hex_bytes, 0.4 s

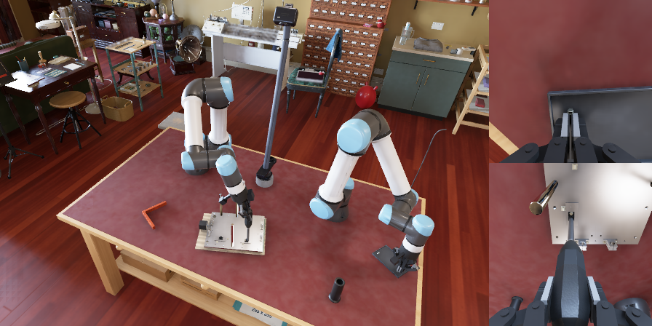R 36 1039 993, 34 94 -4, 9 1 100, 32. L 706 1224 859, 0 100 0, -46 0 89, 2. Camera 1252, 1 61 79, 100 -2 0

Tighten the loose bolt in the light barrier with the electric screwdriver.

80A7F8815800800800BD3800800800800800800FFA
